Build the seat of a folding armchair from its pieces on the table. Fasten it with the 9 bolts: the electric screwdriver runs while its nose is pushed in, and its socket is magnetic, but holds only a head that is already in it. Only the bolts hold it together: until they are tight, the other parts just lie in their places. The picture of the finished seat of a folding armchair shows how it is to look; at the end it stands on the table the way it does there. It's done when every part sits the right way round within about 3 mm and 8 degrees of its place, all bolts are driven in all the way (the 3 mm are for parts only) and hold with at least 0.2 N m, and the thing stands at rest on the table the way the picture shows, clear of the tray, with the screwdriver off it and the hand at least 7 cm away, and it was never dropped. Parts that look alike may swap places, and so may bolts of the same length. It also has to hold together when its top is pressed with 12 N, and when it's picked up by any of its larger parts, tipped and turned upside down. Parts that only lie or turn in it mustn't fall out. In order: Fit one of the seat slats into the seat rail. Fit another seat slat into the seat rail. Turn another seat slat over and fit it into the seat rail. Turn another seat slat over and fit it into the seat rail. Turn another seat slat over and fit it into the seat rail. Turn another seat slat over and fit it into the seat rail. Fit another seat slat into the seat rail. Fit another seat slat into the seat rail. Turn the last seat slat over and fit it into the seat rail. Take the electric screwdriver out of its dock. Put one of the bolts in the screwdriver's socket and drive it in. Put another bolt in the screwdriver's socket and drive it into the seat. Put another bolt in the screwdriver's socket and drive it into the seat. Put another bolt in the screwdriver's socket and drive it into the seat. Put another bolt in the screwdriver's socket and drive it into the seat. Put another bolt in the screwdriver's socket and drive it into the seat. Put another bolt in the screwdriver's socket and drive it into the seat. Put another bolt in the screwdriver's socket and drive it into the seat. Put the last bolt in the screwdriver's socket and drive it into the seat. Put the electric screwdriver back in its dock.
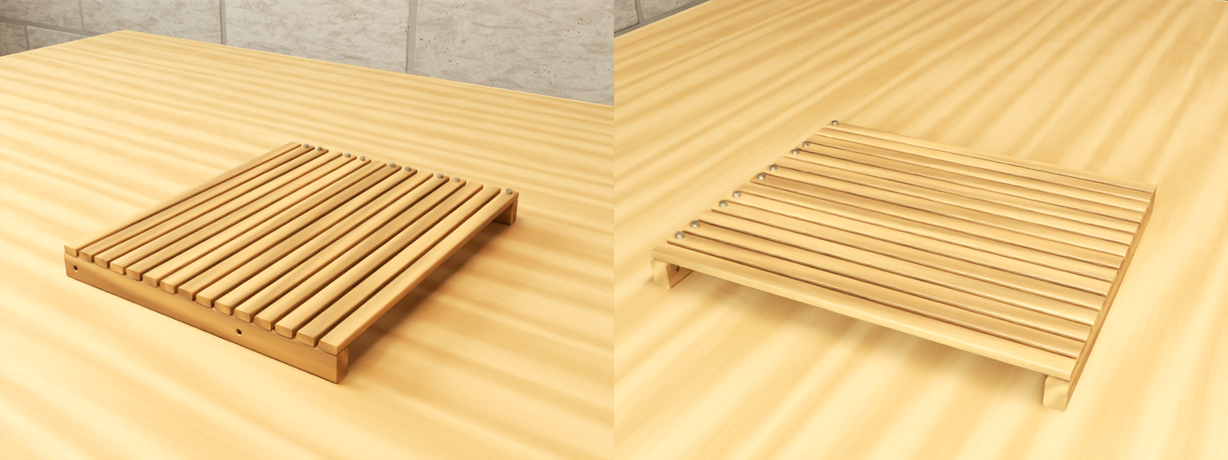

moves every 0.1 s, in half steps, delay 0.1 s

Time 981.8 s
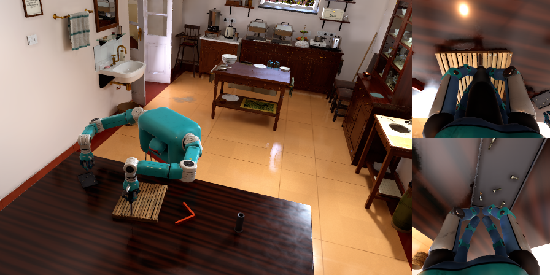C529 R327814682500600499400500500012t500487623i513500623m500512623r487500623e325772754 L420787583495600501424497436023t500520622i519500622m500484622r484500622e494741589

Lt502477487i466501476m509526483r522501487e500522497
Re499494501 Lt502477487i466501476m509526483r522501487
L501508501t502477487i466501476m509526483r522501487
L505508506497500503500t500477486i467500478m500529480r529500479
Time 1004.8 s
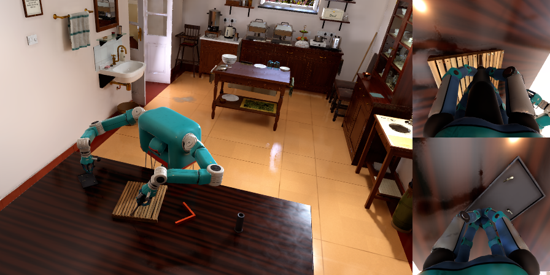C529 R332817675508600497415505448000t500494624i507500625m500504625r494500624e327774748 L434790581452588503434466433023t500520623i519500622m500484622r484500622e531748595

R493490493487420493500 L500468497497500500500t499477486i470497480m495529479r532498476
R495490494485422492500 L493460507496506501500t499477486i470497480m495529479r532498476
R497490494483422494500 L482464525491516503500t499477486i469497480m495529480r532498476
R496490493482422495500 L465474544483530505500t499477486i469497480m495529480r532498476
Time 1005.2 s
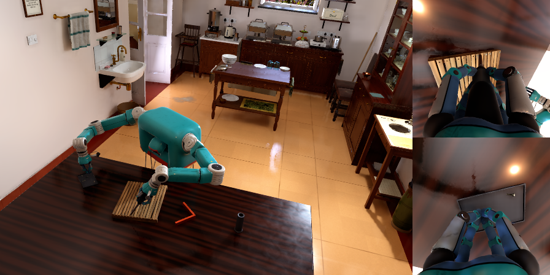C529 R331815673517598495466501406000t500494624i507500625m500504625r494500624e327773747 L435786581450586503433464435023t500520623i519500622m500484622r484500622e531747595

R495490494480424494500 L447482561477544508500t499477486i469497480m495529480r532498476
R495490494479424492500 L437488573474552511500t499477486i469497479m495529479r532498476
R495490494478422494500 L433488577471554511500t499477486i469497479m495529479r532498476
R496490493476424495500 L430486577470554512500t499477486i469497479m495529479r532498476
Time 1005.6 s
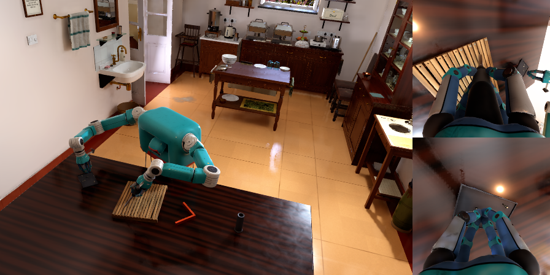C529 R329814671525596493522487403000t500494624i507500625m500504625r494500624e327772746 L424782593447584506420452463023t500520623i519500623m500484622r484500622e524750592

R496490493475424496500 L430486577471554513500t499477486i469497479m495529479r532498476
R496490493472424496500 L431488579471554513500t499477486i469497479m495529479r532498476
R497490494470426498500 L431488579470552515500t499477486i469497479m495529479r532498476
R497490494470426498500 L433488577468552513500t499477487i469497480m495529480r531498477
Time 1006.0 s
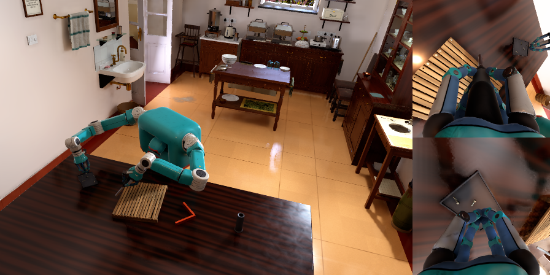C529 R329813670532594491565472429000t500494624i507500625m500504625r494500624e327772745 L410781607443582509418442503023t500520623i519500623m500484622r484500622e507754589

R496490493468426498500 L433488574468550513500t499477487i469497480m495529480r531498477
R496490493466428496500 L433490574468550516500t499477486i469497479m495529479r531498476
R497492494465428498500 L431490576467550517500t499477486i469497479m495529479r531498476
R497492494463430499500e499496493 L430488574467550517500t499477487i469497480m495529480r531498477
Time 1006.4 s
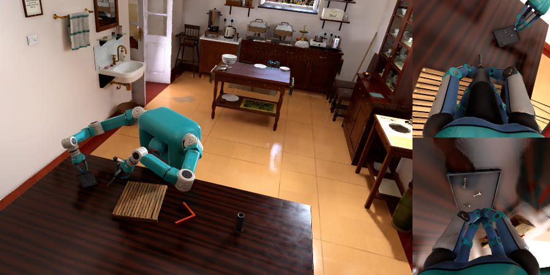C529 R328811668541591489590458488000t500494624i507500625m500504625r494500624e328772742 L393779626439578514438441552023t500520623i519500623m500484622r484500622e489756590

R497492494463432499500 L429488573467550517500t499477487i469497480m495529480r531498477
R496492496469444499500 L430488574467548517500t499477486i469497479m495529479r531498476
R499492496476458501500 L430486577466548519500t499477486i469497479m495529479r531498476
R500494500484474501500 L431488576466544519500t499477486i469497480m495529480r531498477
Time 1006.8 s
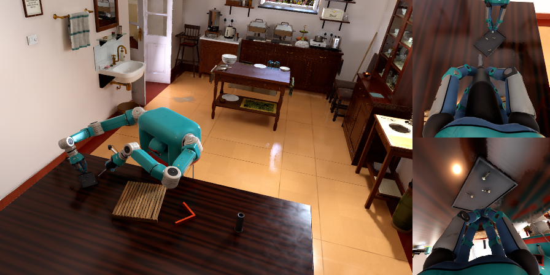C529 R327810666547587487584461538000t500494624i507500625m500504625r494500624e328771741 L379778639436574518466451580023t500520623i519500623m500484622r484500622e470756595

R500496500 L436496569470540518500t499477486i469497480m495529480r531498477
L446506554478530512500t499477487i469497480m495529480r531498477
L462516530490514507500t499477487i469497480m495529480r531498477
L478516512t499477486i469497480m495529480r531498477
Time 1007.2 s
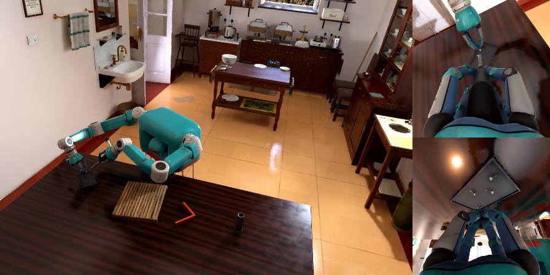C529 R327809666549586487577465554000t500494624i507500625m500504625r494500624e328771740 L362777656433571522501471596023t500520623i519500623m500484622r484500622e455754603

Lt499477486i469497480m495529480r531498477
Lt499477486i469497480m495529480r531498477
Lt499477486i469497480m495529480r531498477
Lt499477486i469497480m495529480r531498477
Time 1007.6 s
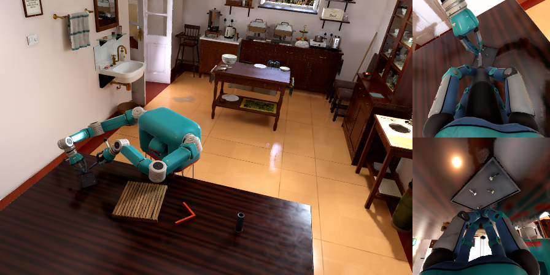C529 R327809666549586487577465553000t500494624i507500625m500504625r494500624e328771740 L359780657432570522503472596023t500520623i519500623m500484622r484500622e453755605

Lt499477486i469497480m495529480r531498477
Lt499477486i469497480m495529480r531498477
Lt499477486i469497479m495529480r531498477
Lt499477486i469497479m495529480r531498477
Lt499477486i469497480m495529480r531498477
Lt499477486i469497480m495529480r531498477
Lt499477486i469497479m495529480r531498477
Lt499477486i469497479m495529480r531498477
